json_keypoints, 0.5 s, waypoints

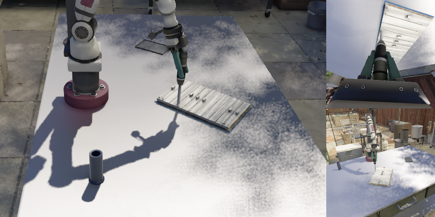R 351 -93 167, 29 -18 -94, 53 85 0, 31. Camera 69 -1439 925, 13 82 -56, 99 -12 7
{"arm": {"points": [316.4, -71.2, 279.4, 338.0, -114.5, 166.6, 364.8, -71.2, 166.7]}}

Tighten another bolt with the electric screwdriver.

{"arm": {"points": [314.5, -70.9, 271.8, 344.1, -101.2, 159.0, 354.7, -84.1, 159.0]}}
